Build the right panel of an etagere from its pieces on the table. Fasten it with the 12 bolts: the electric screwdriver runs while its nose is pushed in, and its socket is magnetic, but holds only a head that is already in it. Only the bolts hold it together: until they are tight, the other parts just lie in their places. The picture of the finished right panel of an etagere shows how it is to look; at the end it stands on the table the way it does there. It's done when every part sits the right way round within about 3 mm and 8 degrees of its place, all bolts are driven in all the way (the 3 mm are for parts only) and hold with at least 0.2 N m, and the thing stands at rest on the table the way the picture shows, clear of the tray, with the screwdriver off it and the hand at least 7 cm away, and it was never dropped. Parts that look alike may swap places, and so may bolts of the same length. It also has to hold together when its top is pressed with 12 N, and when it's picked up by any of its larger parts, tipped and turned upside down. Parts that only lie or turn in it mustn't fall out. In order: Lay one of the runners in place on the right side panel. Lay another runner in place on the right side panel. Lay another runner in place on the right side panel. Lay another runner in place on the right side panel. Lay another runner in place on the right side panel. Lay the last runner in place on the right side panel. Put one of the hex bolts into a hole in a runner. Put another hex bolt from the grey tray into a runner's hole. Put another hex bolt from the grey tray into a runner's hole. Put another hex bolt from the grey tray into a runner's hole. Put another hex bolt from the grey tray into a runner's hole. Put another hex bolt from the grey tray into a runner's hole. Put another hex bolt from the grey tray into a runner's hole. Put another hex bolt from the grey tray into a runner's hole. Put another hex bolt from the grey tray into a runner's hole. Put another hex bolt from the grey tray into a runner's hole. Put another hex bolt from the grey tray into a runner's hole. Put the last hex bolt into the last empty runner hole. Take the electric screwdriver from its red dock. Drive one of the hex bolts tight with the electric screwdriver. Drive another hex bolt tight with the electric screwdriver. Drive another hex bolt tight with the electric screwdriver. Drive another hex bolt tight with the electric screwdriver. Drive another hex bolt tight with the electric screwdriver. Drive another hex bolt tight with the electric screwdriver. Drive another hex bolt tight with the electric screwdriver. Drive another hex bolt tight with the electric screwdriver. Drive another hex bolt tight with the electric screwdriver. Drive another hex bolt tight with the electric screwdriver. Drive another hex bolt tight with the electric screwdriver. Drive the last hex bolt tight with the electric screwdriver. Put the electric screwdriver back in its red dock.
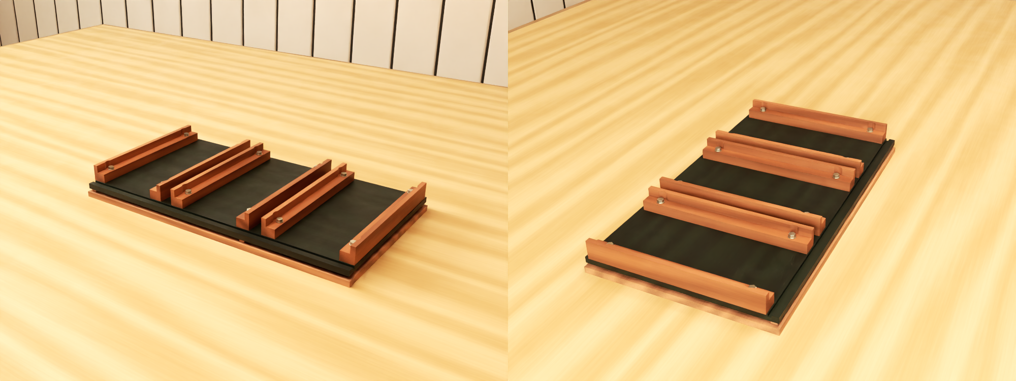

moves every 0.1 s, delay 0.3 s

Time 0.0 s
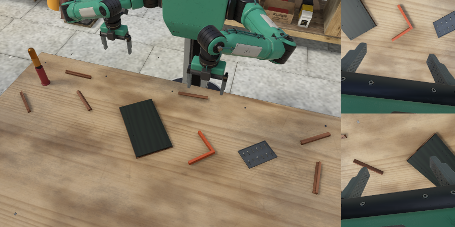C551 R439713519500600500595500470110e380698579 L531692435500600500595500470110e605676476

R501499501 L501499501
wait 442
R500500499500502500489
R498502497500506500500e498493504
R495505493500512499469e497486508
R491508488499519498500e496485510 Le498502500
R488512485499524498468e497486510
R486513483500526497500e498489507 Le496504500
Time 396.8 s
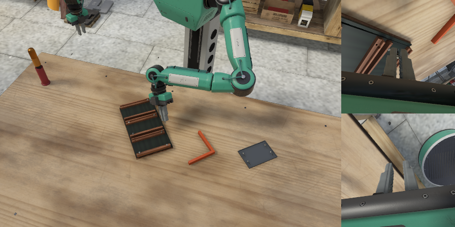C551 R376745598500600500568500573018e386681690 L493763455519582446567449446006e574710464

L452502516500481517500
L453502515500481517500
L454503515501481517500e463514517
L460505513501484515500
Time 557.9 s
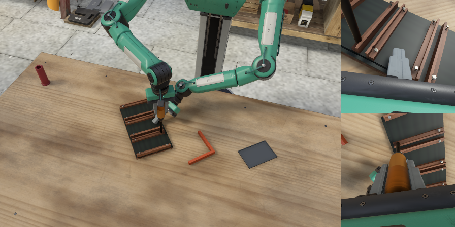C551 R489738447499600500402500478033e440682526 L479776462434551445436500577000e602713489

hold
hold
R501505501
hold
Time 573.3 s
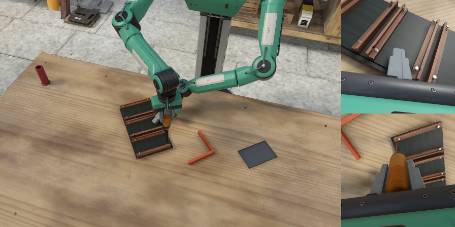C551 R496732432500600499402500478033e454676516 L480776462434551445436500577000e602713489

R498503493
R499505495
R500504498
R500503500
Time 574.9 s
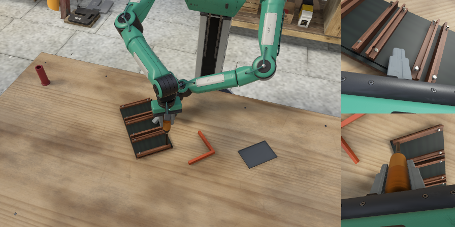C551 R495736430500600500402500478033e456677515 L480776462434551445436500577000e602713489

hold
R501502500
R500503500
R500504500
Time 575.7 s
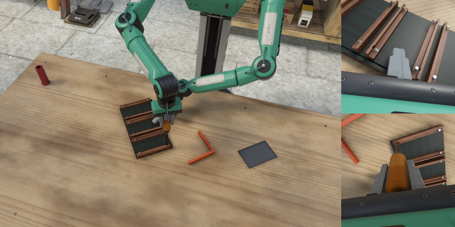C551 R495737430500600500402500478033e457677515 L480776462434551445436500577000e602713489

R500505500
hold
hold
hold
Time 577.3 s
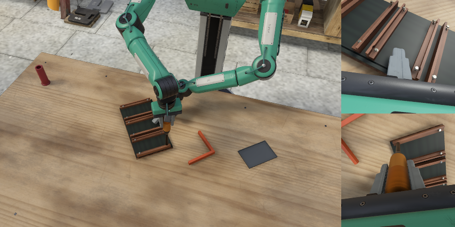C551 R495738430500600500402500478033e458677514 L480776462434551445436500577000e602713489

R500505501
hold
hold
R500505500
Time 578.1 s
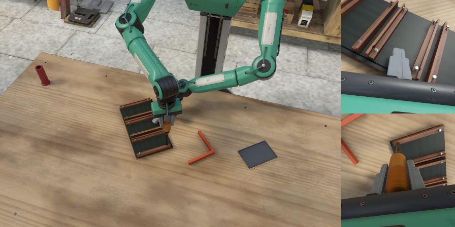C551 R495738430500600500402500478033e457678515 L480776462434551445436500577000e602713489

hold
hold
hold
R500505501
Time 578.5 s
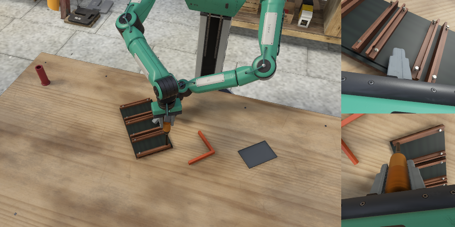C551 R495738430500600500402500478033e457678515 L480776462434551445436500577000e602713489

hold
R500505500
hold
R501505500
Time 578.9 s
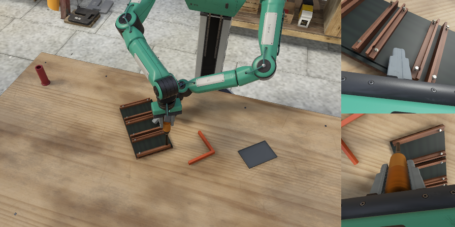C551 R495739430500600500402500478033e457678515 L480776462434551445436500577000e602713489

hold
R500505501
hold
hold
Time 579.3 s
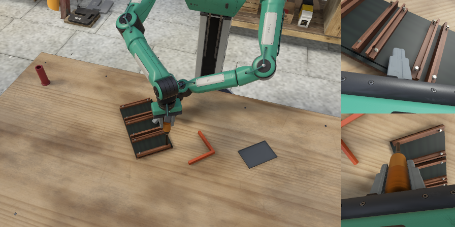C551 R495739430500600500402500478033e457678515 L480776462434551445436500577000e602713489

hold
hold
hold
hold
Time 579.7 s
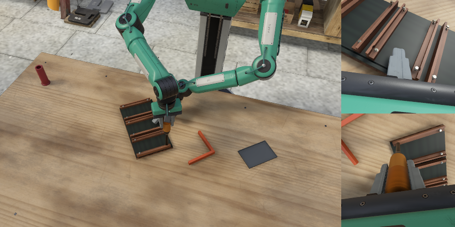C551 R495739430500600500402500478033e457678515 L480776462434551445436500577000e602713489

hold
hold
hold
hold
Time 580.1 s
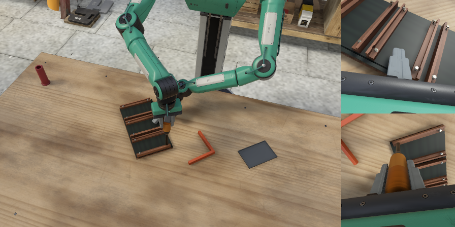C551 R495739430500600500403500478033e457678515 L480776462434551445436500577000e602713489

hold
hold
hold
hold
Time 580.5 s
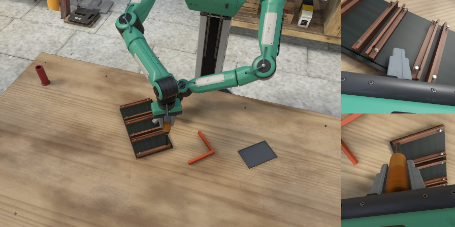C551 R495739430500600500402500478033e457678515 L480776462434551445436500577000e602713489

hold
hold
hold
hold
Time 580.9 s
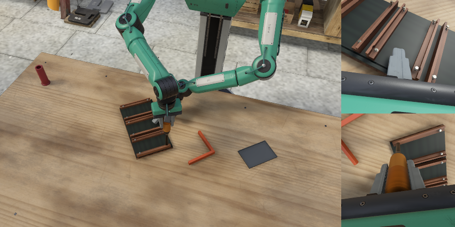C551 R495739430500600500402500478033e457678515 L480776462434551445436500577000e602713489

hold
hold
hold
hold
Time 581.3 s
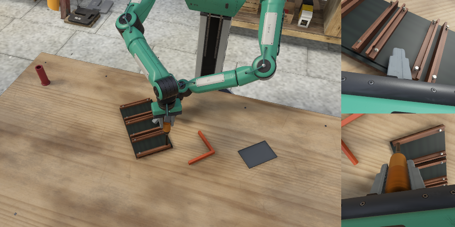C551 R495739430500600500402500478033e457678515 L480776462434551445436500577000e602713489

hold
hold
hold
hold
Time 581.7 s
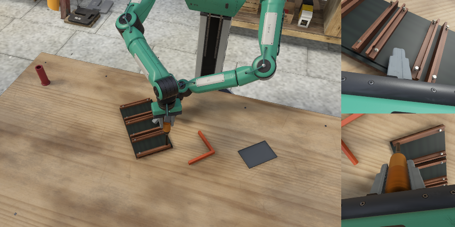C551 R495739430500600500402500478033e457678515 L480776462434551445436500577000e602713489

hold
hold
hold
hold
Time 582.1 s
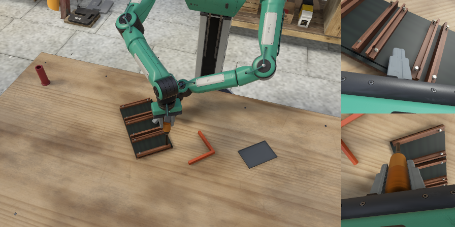C551 R495739430500600500402500478033e457678515 L480776462434551445436500577000e602713489

hold
hold
hold
hold
hold
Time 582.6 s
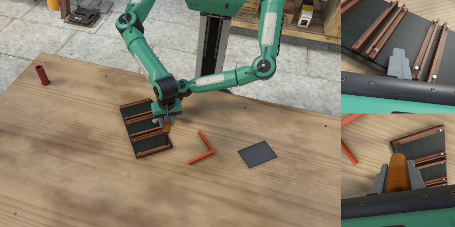C551 R495739430500600500402500478033e457678515 L480776462434551445436500577000e602713489

hold
hold
hold
hold
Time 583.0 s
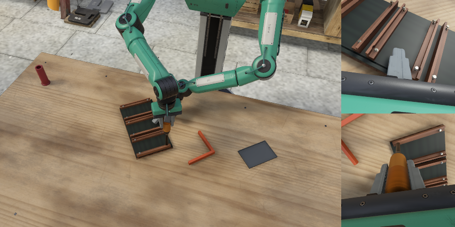C551 R495739430500600500402500478033e457678515 L480776462434551445436500577000e602713489

hold
hold
hold
hold
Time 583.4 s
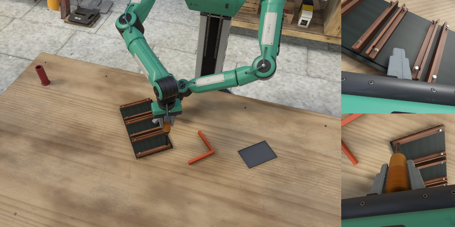C551 R495739430500600500402500478033e457678515 L480776462434551445436500577000e602713489

hold
hold
hold
hold
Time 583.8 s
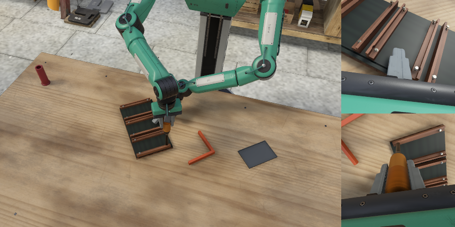C551 R495739430500600500402500478033e457678515 L480776462434551445436500577000e602713489

hold
hold
hold
hold
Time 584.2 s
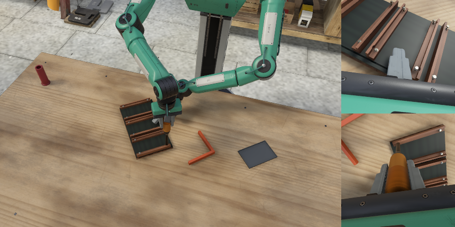C551 R495739430500600500402500478033e457678515 L480776462434551445436500577000e602713489

hold
hold
hold
hold
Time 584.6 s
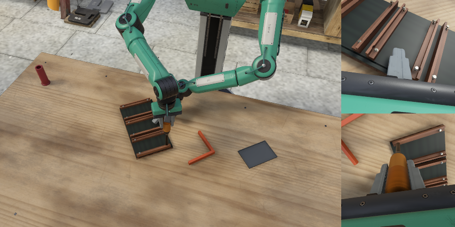C551 R495739430500600500402500478033e457678515 L480776462434551445436500577000e602713489

hold
hold
hold
hold
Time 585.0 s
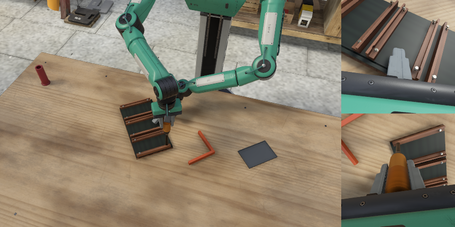C551 R495739430500600500402500478033e457678515 L480776462434551445436500577000e602713489

hold
hold
hold
hold
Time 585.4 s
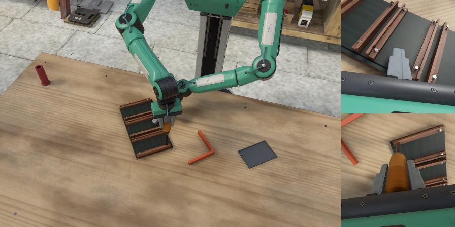C551 R495739430500600500402500478033e457678515 L480776462434551445436500577000e602713489

hold
hold
hold
hold
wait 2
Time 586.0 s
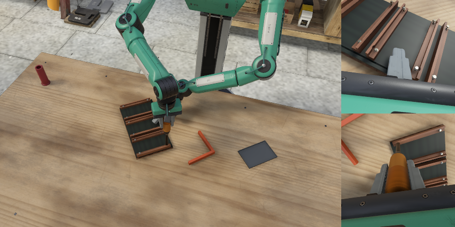C551 R495739430500600500402500478033e457678515 L480776462434551445436500577000e602713489

hold
hold
hold
hold
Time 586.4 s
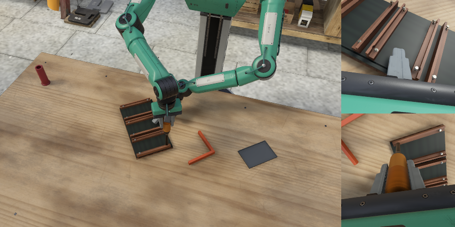C551 R495739430500600500402500478033e457678515 L480776462434551445436500577000e602713489

hold
hold
hold
hold
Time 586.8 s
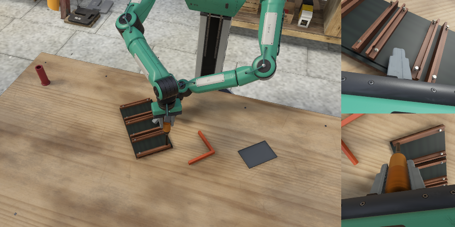C551 R495739430500600500402500478033e457678515 L480776462434551445436500577000e602713489

hold
hold
hold
hold
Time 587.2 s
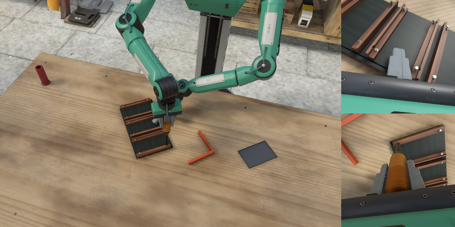C551 R495739430500600500402500478033e457678515 L480776462434551445436500577000e602713489

hold
hold
hold
hold
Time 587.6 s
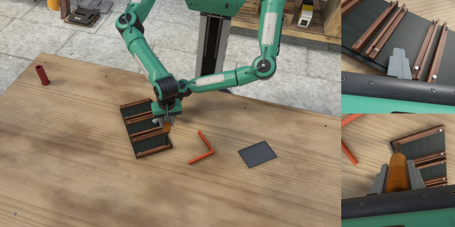C551 R495739430500600500402500478033e457678515 L480776462434551445436500577000e602713489

hold
hold
hold
hold
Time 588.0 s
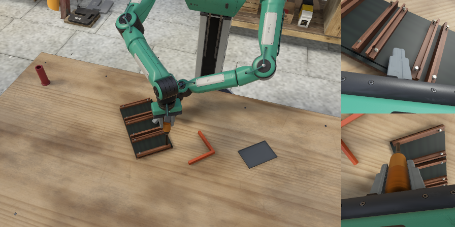C551 R495739430500600500402500478033e457678515 L480776462434551445436500577000e602713489

hold
hold
hold
hold
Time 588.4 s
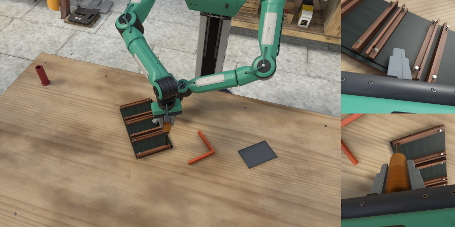C551 R495739430500600500402500478033e457678515 L480776462434551445436500577000e602713489

hold
hold
hold
hold
hold
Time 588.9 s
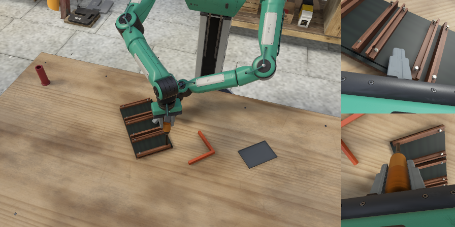C551 R495739430500600500402500478033e457678515 L480776462434551445436500577000e602713489

hold
hold
hold
hold
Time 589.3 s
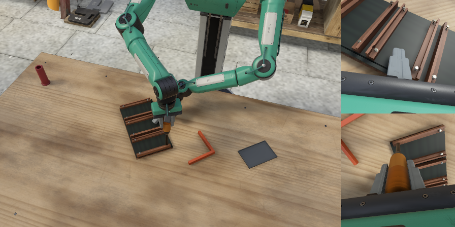C551 R495739430500600500402500478033e457678515 L480776462434551445436500577000e602713489

hold
hold
hold
hold
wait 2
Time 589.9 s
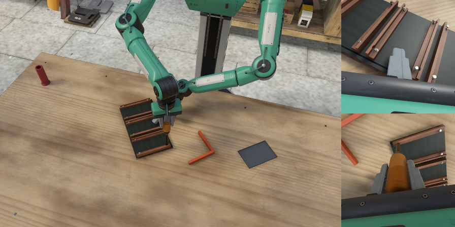C551 R495739430500600500402500478033e457678515 L480776462434551445436500577000e602713489

hold
hold
hold
hold
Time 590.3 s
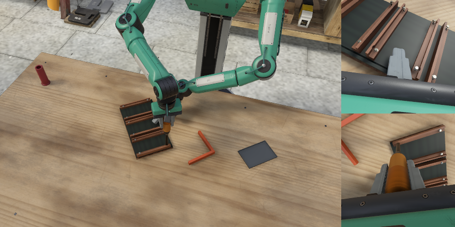C551 R495739430500600500402500478033e457678515 L480776462434551445436500577000e602713489

hold
hold
hold
hold
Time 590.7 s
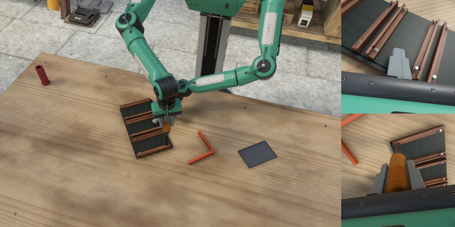C551 R495739430500600500402500478033e457678515 L480776462434551445436500577000e602713489

hold
hold
hold
hold
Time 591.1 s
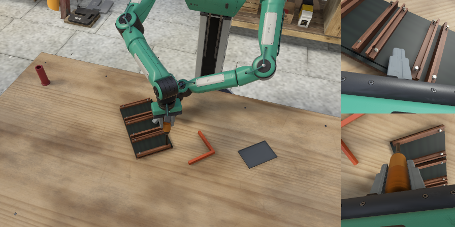C551 R495739430500600500402500478033e457678515 L480776462434551445436500577000e602713489

hold
hold
hold
hold
hold
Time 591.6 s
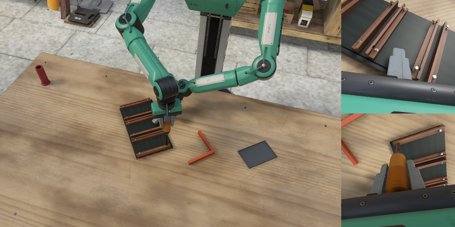C551 R495739430500600500402500478033e457678515 L480776462434551445436500577000e602713489

hold
hold
hold
hold
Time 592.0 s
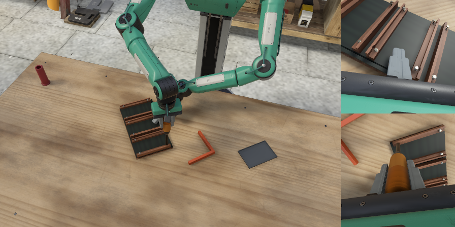C551 R495739430500600500402500478033e457678515 L480776462434551445436500577000e602713489

hold
hold
hold
hold
hold
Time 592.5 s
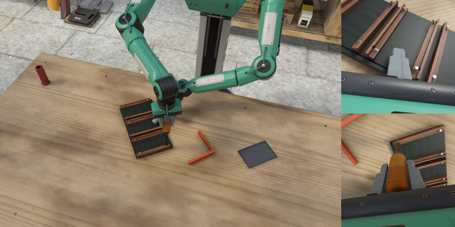C551 R495739430500600500402500478033e457678515 L480776462434551445436500577000e602713489

hold
hold
hold
hold
hold
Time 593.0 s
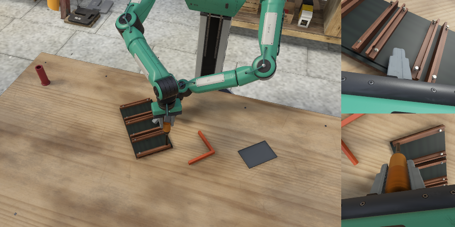C551 R495739430500600500402500478033e457678515 L480776462434551445436500577000e602713489

hold
hold
hold
hold
hold
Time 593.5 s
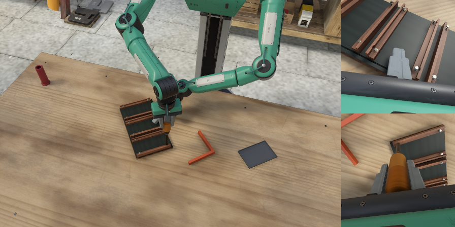C551 R495739430500600500402500478033e457678515 L480776462434551445436500577000e602713489

hold
hold
hold
hold
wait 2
